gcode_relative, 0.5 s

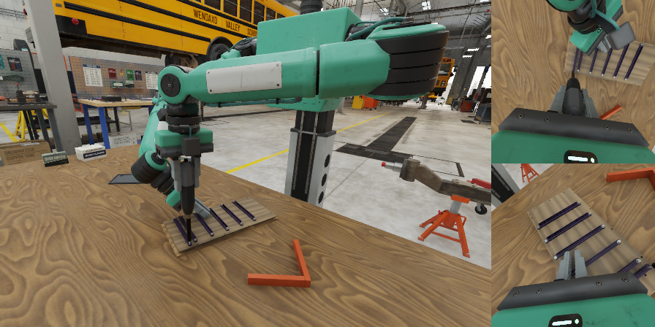R 506 -50 791, -52 48 -71, 68 74 0, 8. L 617 21 945, 1 0 -100, -96 28 -1, 30. Base. Camera 887 406 1155, -74 -59 -33, -64 77 4

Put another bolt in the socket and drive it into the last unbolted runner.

T1 G91 G1 X0.0 Y0.0 Z0.0 A0.0 B0.0 C0.0 S9.0
T2 G91 G1 X-1.5 Y-2.3 Z0.1 A0.0 B0.0 C0.0 S19.8
